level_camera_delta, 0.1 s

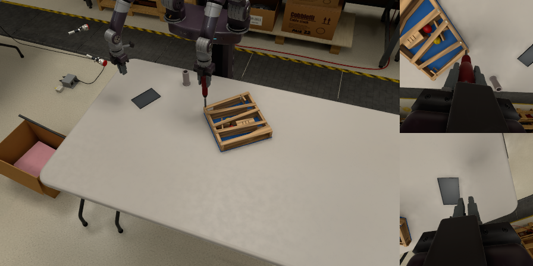R -469 1180 1380, 0 100 0, -77 0 64, 12. L -23 1136 1220, -2 100 -4, -89 0 46, 34. Base. Camera 1372, -3 78 62, 100 4 0

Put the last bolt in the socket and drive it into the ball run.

R500500500 L500505500500500500491 B500500500
